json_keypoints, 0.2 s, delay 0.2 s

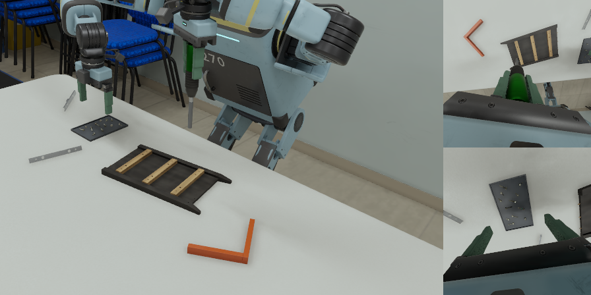R 439 -233 854, 0 0 -100, 1 100 0, 110. L 479 179 1090, 0 0 -100, -35 -94 0, 31. Base. Camera 1221 817 1461, -70 -51 -50, -62 78 8
{"right": {"points": [439.3, -232.2, 974.2, 438.4, -297.5, 854.4, 439.3, -167.6, 854.0]}, "left": {"points": [478.8, 178.3, 1210.4, 470.1, 154.8, 1090.3, 487.7, 202.7, 1090.5]}, "base": [0.0, 0.0, 0.000]}

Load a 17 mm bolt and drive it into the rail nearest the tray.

{"right": {"points": [439.1, -231.4, 974.4, 438.3, -296.8, 854.7, 439.2, -167.0, 854.2]}, "left": {"points": [478.9, 179.0, 1211.1, 475.3, 170.1, 1091.1, 482.2, 188.9, 1091.2]}, "base": [0.0, -13.0, 0.000]}
